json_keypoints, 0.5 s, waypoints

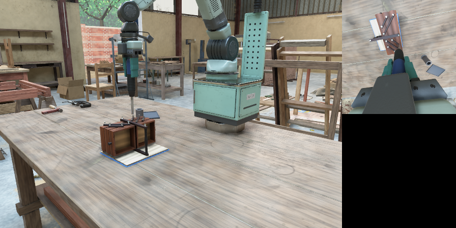R 452 -141 291, 0 0 -100, 2 -100 0, 31. Camera 1030 668 389, -68 -69 -26, -71 70 -1
{"arm": {"points": [451.4, -141.1, 410.9, 451.2, -115.4, 290.9, 452.3, -166.5, 290.9]}}

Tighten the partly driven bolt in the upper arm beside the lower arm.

{"arm": {"points": [449.7, -142.7, 405.1, 449.8, -132.3, 285.1, 450.3, -152.7, 285.1]}}
